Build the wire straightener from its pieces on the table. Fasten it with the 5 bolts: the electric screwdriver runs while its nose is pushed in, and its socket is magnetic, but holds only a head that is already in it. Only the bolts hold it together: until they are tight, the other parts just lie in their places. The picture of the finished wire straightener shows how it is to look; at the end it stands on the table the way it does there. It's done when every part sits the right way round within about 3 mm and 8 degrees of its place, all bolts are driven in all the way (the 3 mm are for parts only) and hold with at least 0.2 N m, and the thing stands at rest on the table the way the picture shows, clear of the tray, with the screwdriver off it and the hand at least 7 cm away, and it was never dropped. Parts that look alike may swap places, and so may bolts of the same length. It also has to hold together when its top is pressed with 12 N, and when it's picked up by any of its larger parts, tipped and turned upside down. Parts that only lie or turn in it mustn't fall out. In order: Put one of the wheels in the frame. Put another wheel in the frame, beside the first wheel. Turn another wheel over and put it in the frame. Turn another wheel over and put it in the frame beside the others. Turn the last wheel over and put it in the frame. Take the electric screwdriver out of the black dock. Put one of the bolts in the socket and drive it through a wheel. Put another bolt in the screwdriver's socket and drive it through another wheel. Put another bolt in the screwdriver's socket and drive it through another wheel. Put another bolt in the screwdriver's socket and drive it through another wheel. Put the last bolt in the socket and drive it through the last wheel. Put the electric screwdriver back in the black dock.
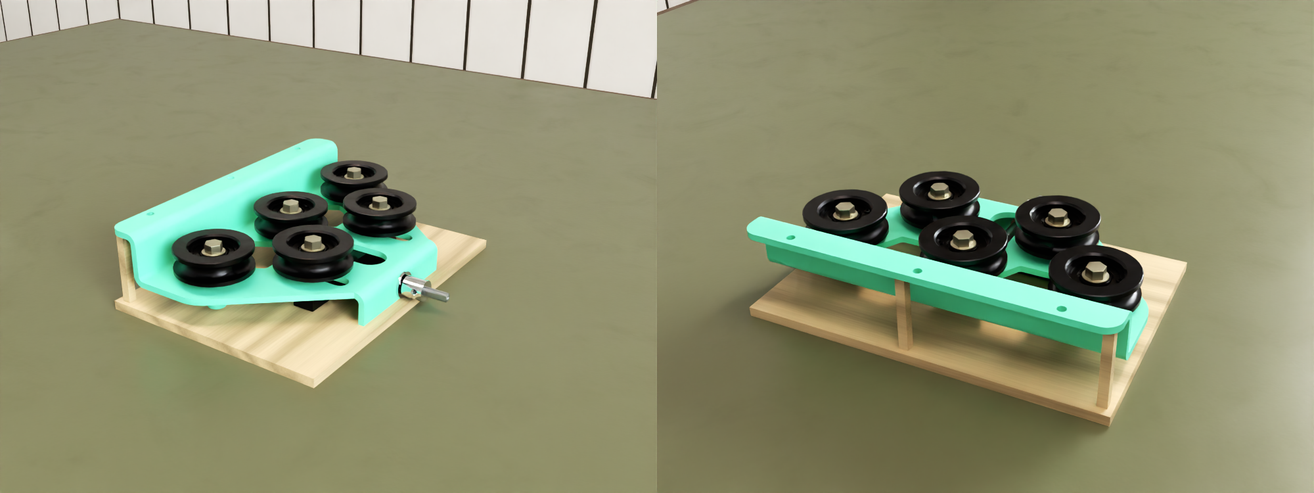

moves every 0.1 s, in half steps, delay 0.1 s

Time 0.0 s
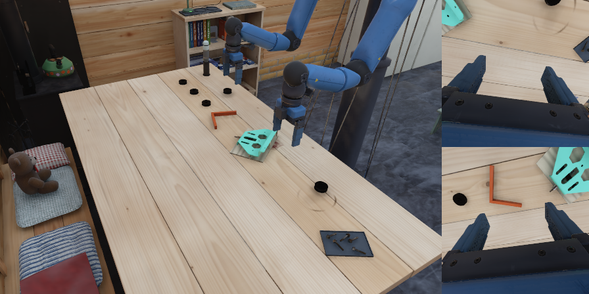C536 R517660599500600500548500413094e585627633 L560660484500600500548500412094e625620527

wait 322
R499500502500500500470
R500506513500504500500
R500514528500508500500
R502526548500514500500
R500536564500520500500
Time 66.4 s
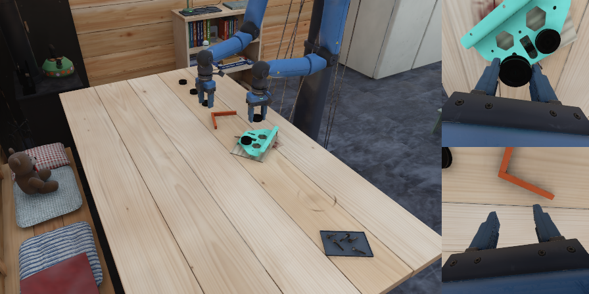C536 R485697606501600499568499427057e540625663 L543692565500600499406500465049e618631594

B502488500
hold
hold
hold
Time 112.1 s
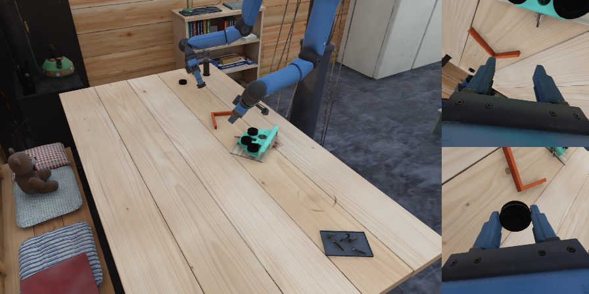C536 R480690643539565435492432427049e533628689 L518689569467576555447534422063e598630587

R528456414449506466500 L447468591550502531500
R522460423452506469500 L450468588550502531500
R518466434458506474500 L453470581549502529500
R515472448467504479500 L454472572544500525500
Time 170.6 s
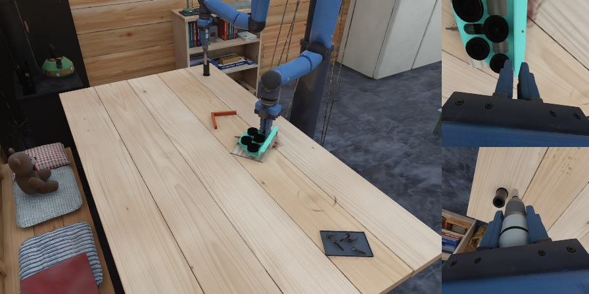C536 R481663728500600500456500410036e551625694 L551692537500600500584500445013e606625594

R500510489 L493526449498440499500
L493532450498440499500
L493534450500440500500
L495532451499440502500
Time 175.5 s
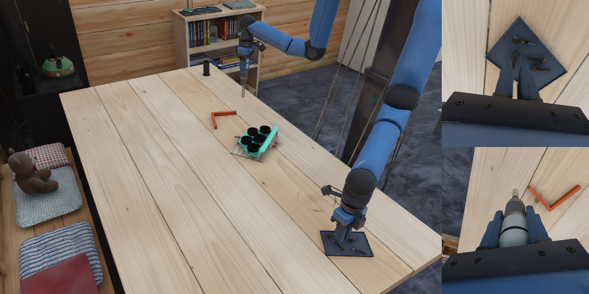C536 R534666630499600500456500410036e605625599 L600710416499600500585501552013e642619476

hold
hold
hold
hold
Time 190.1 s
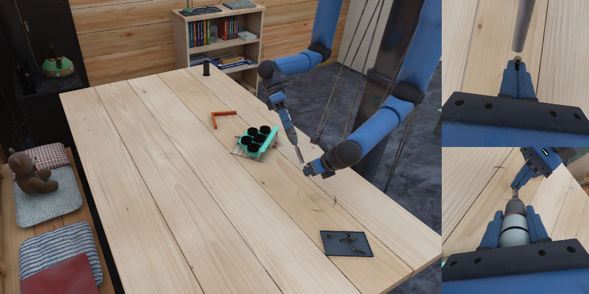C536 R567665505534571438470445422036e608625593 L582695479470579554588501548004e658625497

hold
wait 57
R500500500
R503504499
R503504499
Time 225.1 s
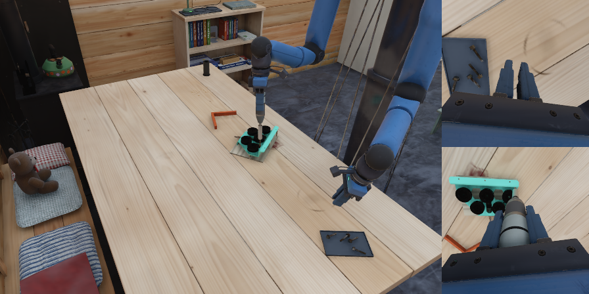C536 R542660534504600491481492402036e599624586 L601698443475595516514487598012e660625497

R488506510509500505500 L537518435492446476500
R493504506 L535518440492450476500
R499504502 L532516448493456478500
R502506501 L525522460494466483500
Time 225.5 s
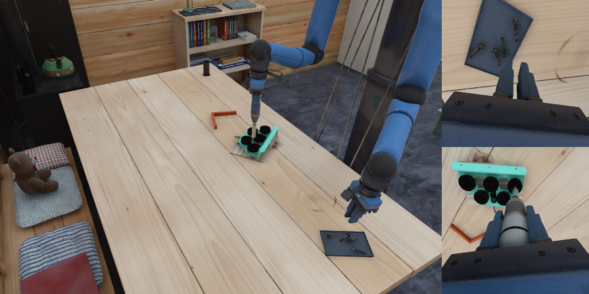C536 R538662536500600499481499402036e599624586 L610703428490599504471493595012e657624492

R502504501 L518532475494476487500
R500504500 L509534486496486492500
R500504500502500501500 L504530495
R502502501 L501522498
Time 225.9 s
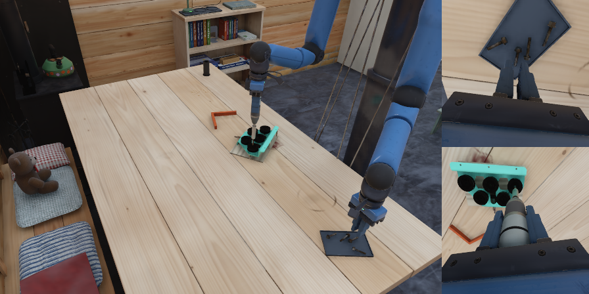C536 R539664536500600499481499402036e599624586 L614709422499600500452500588012e653623486

L500512500
L502504501
L502502501
hold
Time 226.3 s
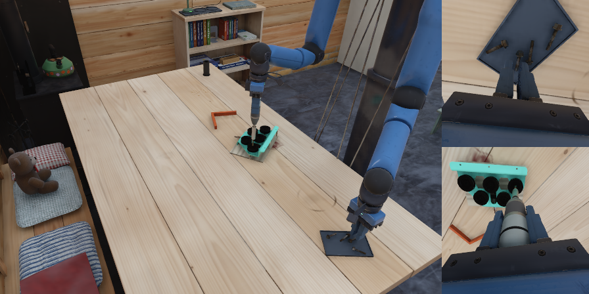C536 R539664536500600500481500402036e599624586 L614713421499600499452500588012e653623485

hold
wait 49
R500498500
R502500501
R503502499
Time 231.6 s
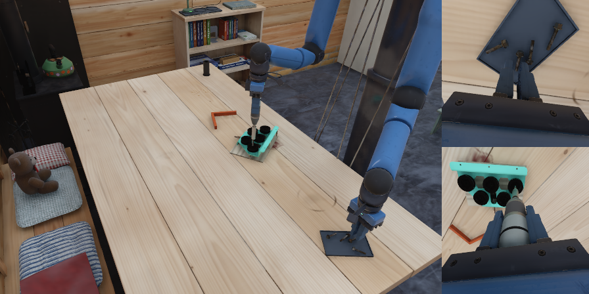C536 R539664536500600500481500402036e599624586 L614713422499600499452500588012e653623485

R503504499
R503502499
hold
hold
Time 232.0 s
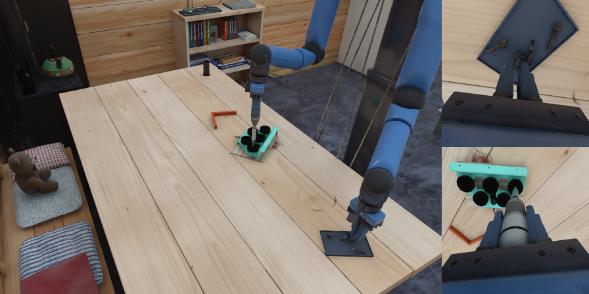C536 R539666536500600500481500402036e599624586 L614713422499600499452500588012e653623485

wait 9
R500500500
R500504500
R500506500
R500508500
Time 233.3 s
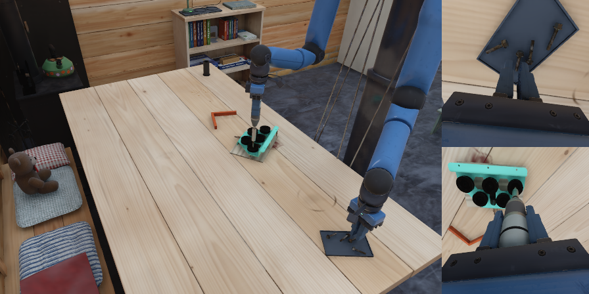C536 R539666536500600500481500402036e599624586 L614713422499600499452500588012e653623485

R500506500
R503504499
hold
hold
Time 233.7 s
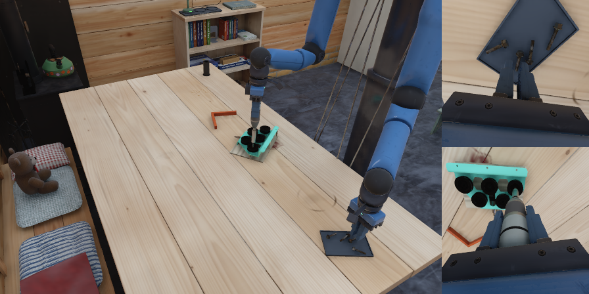C536 R539669536500600500481500402036e600624586 L614713422499600499452500588012e653623485

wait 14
R500498500
R500504500
R500506500
R500506500
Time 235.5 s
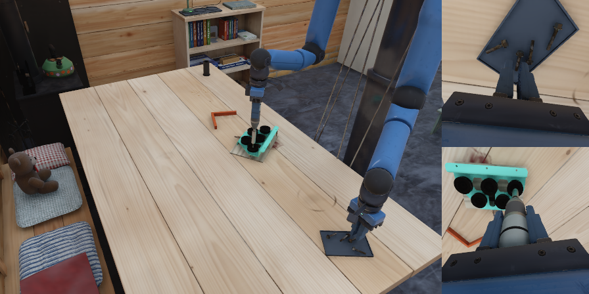C536 R539670536500600500481500402036e600624586 L614713422499600499452500588012e653623485

R500504500
R502504501
R502504501
R500504500
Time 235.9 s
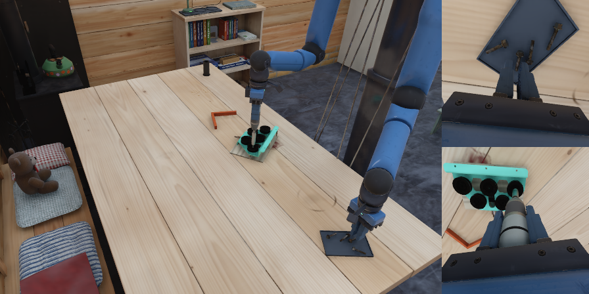C536 R539671536500600500481500402036e600624586 L614713422499600499452500588012e653623485

R500504500
R500504500
R501504498
R503504499
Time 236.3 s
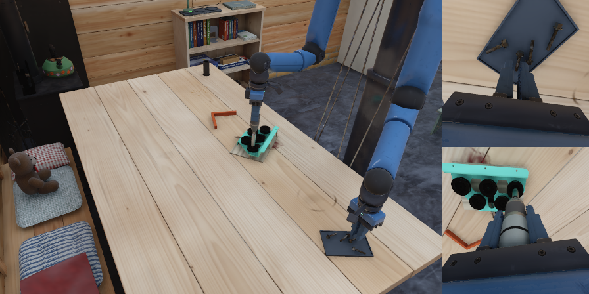C536 R539673536500600500481500402036e600624587 L614713422499600499452500588012e653623485

R500504500
R500504500
R500506500
R500508500
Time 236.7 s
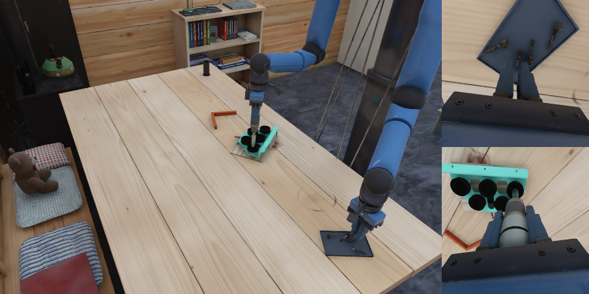C536 R539674536500600500481500402036e600624587 L614713422499600499452500588012e653623485

R500508500
R500508500
R500508500
R502508501
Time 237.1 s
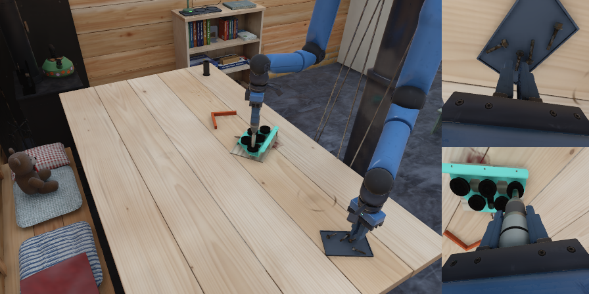C536 R539675536500600500481500402036e600624586 L614713422499600499452500588012e653623485

R502510501497500501500
hold
R500508500
R500510500
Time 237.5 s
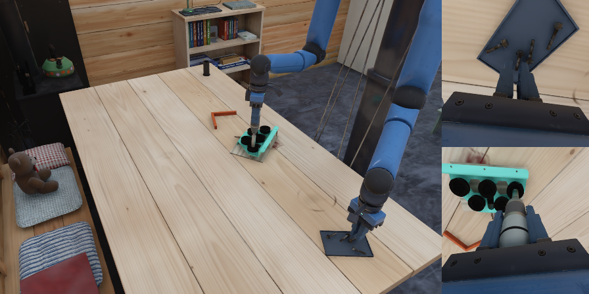C536 R539675536499600500481500402036e600624587 L614713422499600499452500588012e653623485

hold
R500510500
hold
hold
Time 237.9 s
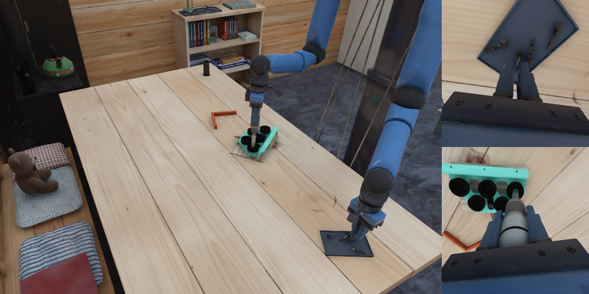C536 R539675536499600500481500402036e600624587 L614713422499600499452500588012e653623485

hold
R500510500
hold
hold
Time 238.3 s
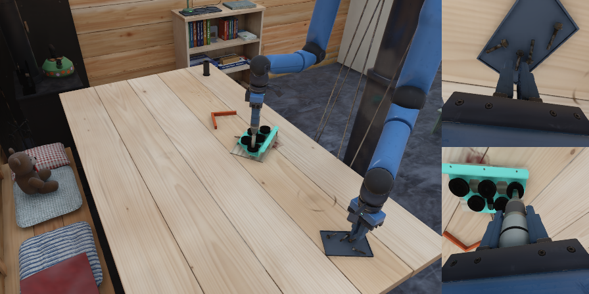C536 R539676536499600500481500402036e600624587 L614713422499600499452500588012e653623485

R500510500
hold
hold
R500510500
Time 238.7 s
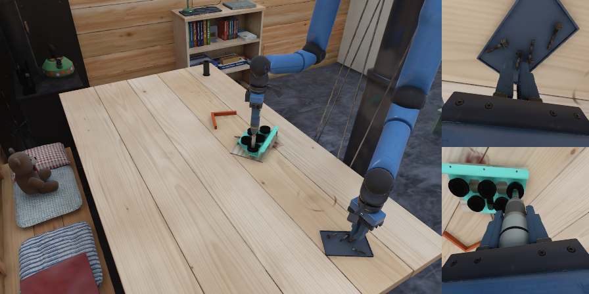C536 R539676536499600500481500402036e600624587 L614713422499600499452500588012e653623485

hold
hold
R500510500
hold
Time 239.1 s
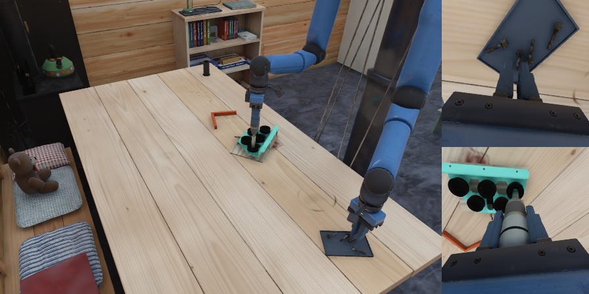C536 R539676536499600500481500402036e600624587 L614713422499600499452500588012e653623485

hold
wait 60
R500502500 L497504501500498500500
R498488499 L499512502
R498468499 L500518500500498500500
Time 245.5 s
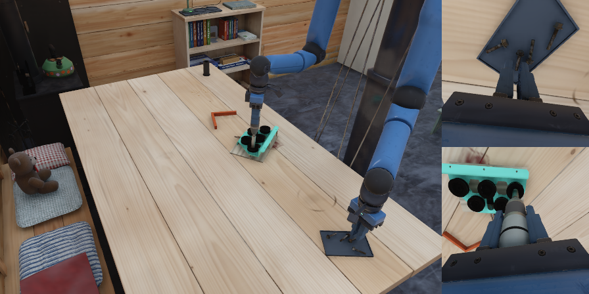C536 R539676536499600500481500402036e600624587 L614713422499600499452500588012e653623485

R501450498 L500520500
R503448499 L500518500500498500500
R504464501 L502514501
R502478501 L502510501
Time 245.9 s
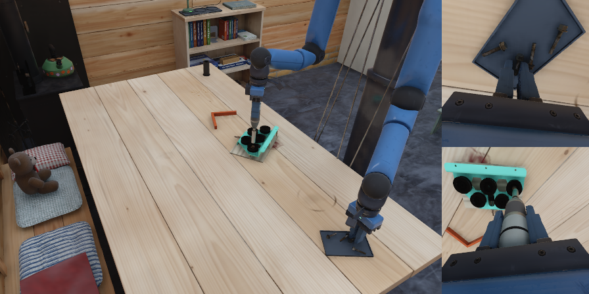C536 R539667536499600499481499402036e600624586 L614718422499600499450500587012e651622483

R500486500 L500508500
R500492500 L500504500
hold
hold
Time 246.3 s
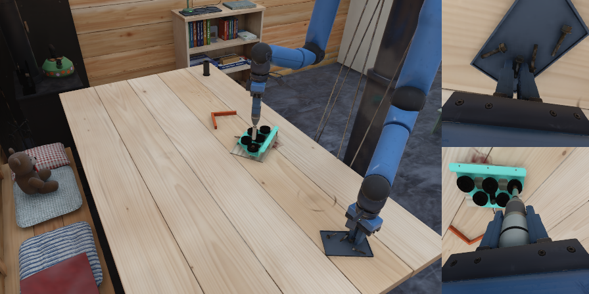C536 R539664536499600499481499402036e599624586 L614719422499600499450500587012e651622482

hold
hold
L500500500500500500487
L500500500
hold
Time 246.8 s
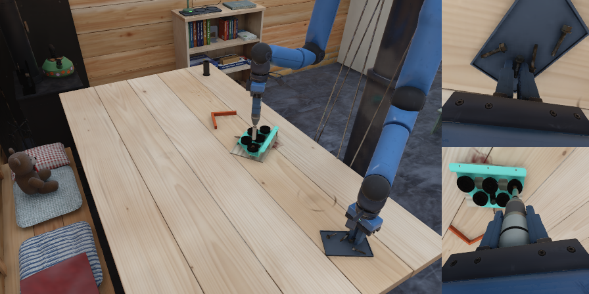C536 R539664536499600499481499402036e600624586 L614719422499600499450500587012e651622482

hold
hold
hold
hold
hold
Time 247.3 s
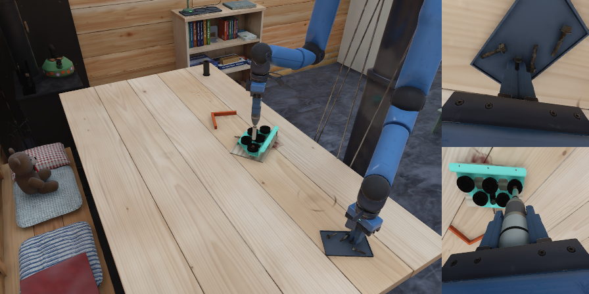C536 R539664536499600499481499402036e600624586 L614719422499600499450500587004e651622482

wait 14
L500498500
R503496497497500497500 L502486501
R510494491493500495500 L502468501
R517492483488500493500 L497450508501506503500
R524492475480500490500 L489440517502512507500
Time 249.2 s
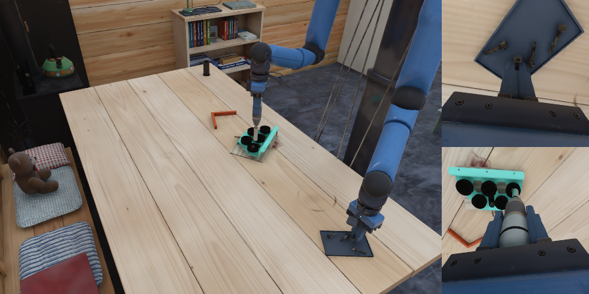C536 R541664534502600495481496402036e599624586 L614714422499600499451500587004e652623484

R531490469475500487500 L479454533504524512500
R538486465470500484500 L473474545505536517500
R546484457463500480500 L466484556505546521500
R549482450459500478500 L463486565508550524500
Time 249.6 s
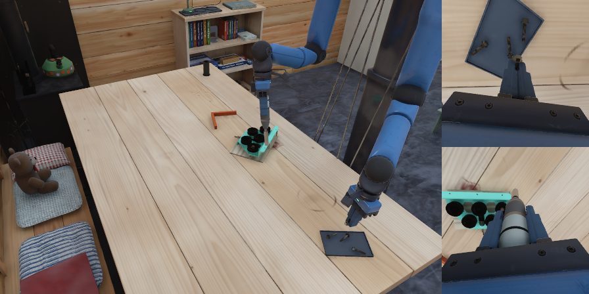C536 R548662527513596474480477405035e602624588 L609706430489599503472494596004e656624491

R548482452461500479500 L461488571508552524500
R546484455463500480500 L460488573508554524500
R541484460466500481500 L460486573509554527500
R534488466472500483500 L463486572509554527500
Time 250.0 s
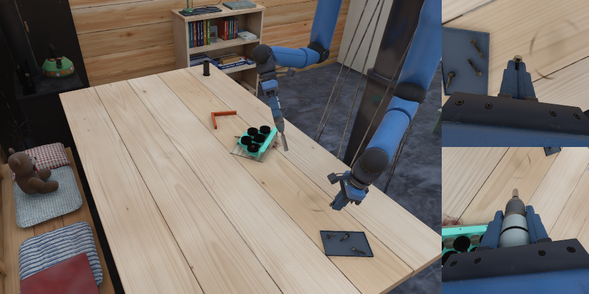C536 R559659516528581448474454415035e606625592 L600703446475595516514488598004e660625497

R530502466479500488500 L462486573508554524500
R527518467488500493500 L460486573508554524500
R522524470494500498500 L461486571509554527500
R513522475 L464486568508552524500
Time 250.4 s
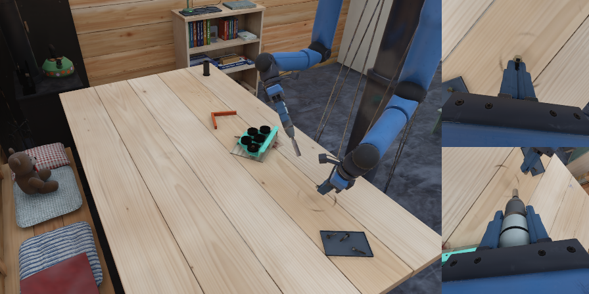C536 R565661509534571438470446421036e608625593 L591700462467588533555489583004e661625499

R508516484 L469486561507546522500
R503508491 L474488552508540520500
R502504494 L480488542507532515500
R501504496 L485490535504526512500
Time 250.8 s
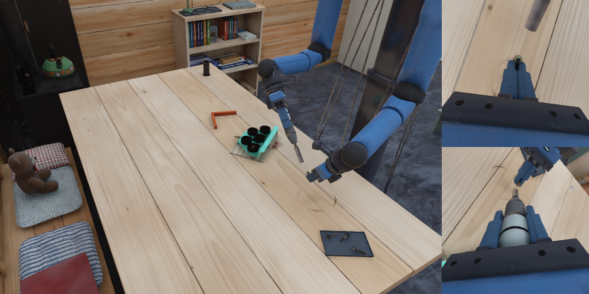C536 R567664505533571438470446422036e608625593 L584697474468581549581497559004e659625498

L489494524503518510500
R502498501498500499500 L494496515502510505500
L499498508501506503500
hold
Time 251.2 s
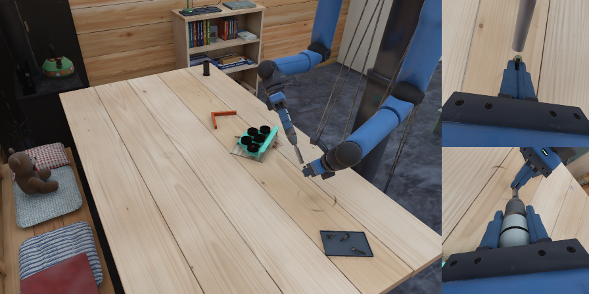C536 R567665505534571438470445422036e608625593 L582696479469578554587501549004e658625497

L500498500
hold
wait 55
R502502501
R502504501
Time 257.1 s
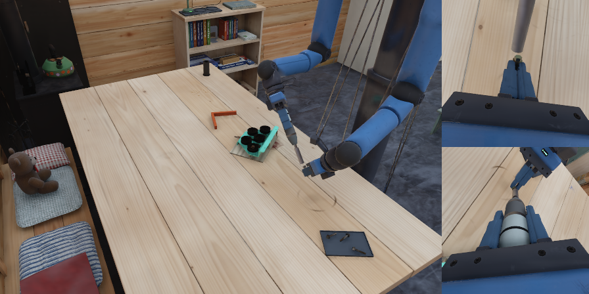C536 R567665505534571438470445422036e608625593 L582696479469578554588501548004e658625497

hold
hold
R499498502
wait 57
R504498500
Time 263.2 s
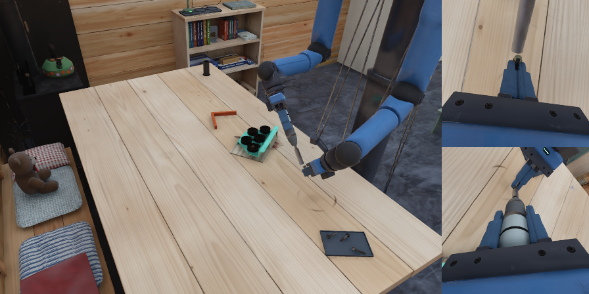C536 R567666505534571438470445422036e608625593 L582696479469578554588501548004e658625497

R510498497
R510498495
hold
R503500499
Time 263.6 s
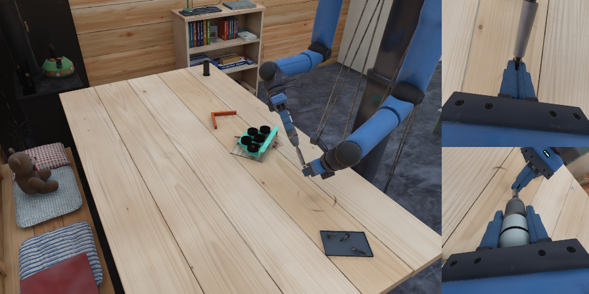C536 R569666504534571438470445422036e609625594 L582696479469578554588501548004e658625497

R503500499
hold
R501498498
hold
R500500500
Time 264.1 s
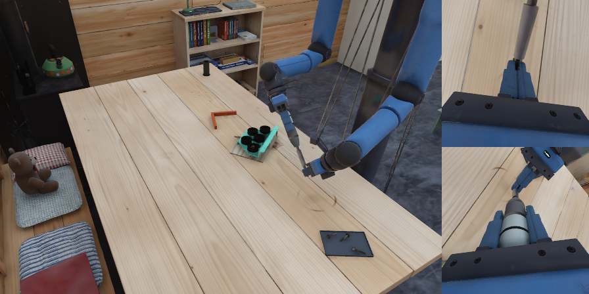C536 R569667503534571438470445422036e609625594 L582696479469578554588501548004e658625497

hold
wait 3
R501498498
hold
R501500498496494505500
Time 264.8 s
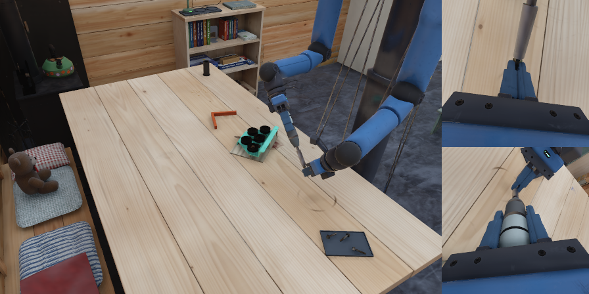C536 R569667503534571438470445422036e608625593 L582696479469579554588501548004e658625497

R500500500491482514500
R500498500488476521500
R501498498487474523500
R503498499487474523500
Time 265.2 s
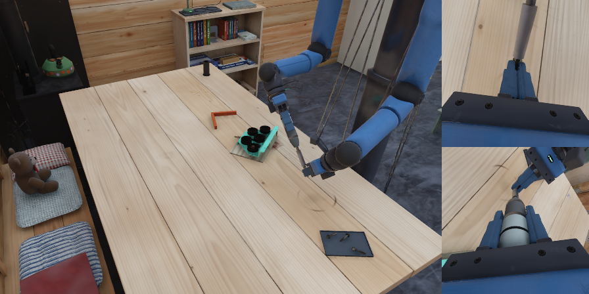C536 R569667503534570438484439422036e608625593 L582696479469578554588501548004e658625497

R502498501487474523500
R500500500487474523500
R500498500485474522500
R500498500485474522500
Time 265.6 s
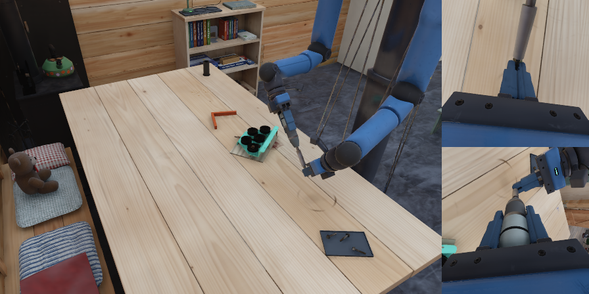C536 R569667503534571438511431428036e608625593 L582696479469578554588501548004e658625497

R502498501487474523500
R502498501487474523500
R502498501487474523500
R503498499487474523500
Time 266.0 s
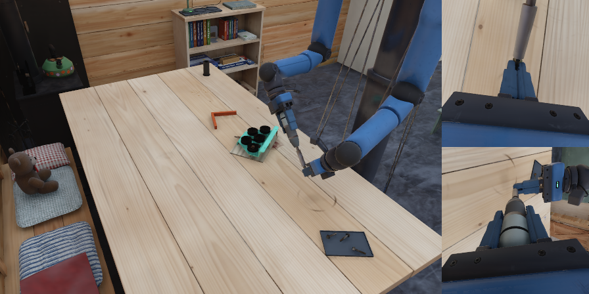C536 R569667503534570438538429440036e608625593 L582696479469578554588501548004e658625497

R501498498487472523500
R500498500487472523500 L500498500
R502500501485474522500
R502500501485474522500
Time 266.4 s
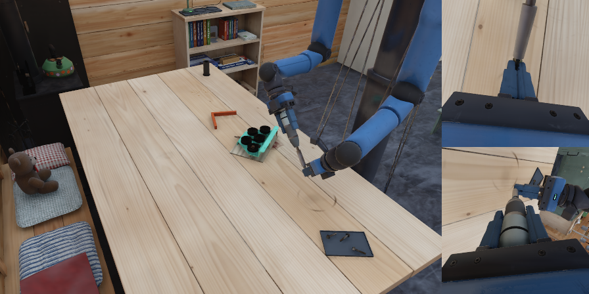C536 R569667503534571438561433458036e608625593 L582696479469578554588501548004e658625497

R502498501488474521500
R501498498490474522500
R501500498487474523500
R502500501489480517500
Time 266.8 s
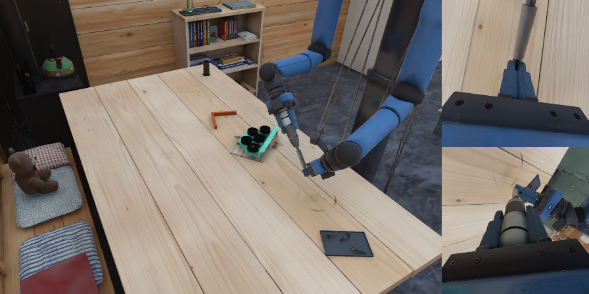C536 R569667503534570438579442478036e608625593 L582696479469578554588501548004e658625497

R503500499
R503500499
R503500499500498500500
R501500498
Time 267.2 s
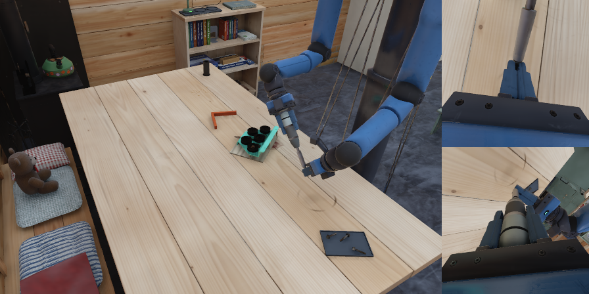C536 R569667503534570437585448488036e608625593 L582696479469578554588501548004e658625497

hold
hold
hold
hold
